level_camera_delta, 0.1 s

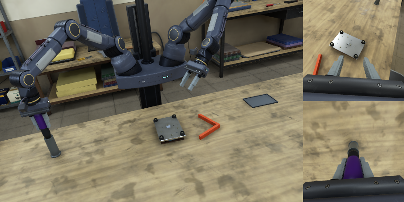R -535 523 788, 1 100 -1, -97 0 -23, 32. L 109 503 979, -60 69 -40, -55 0 83, 49. Base. Camera 688, -6 50 86, 99 12 0

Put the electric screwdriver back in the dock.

R500501500501500500468 L500500500500500500500 B500500500
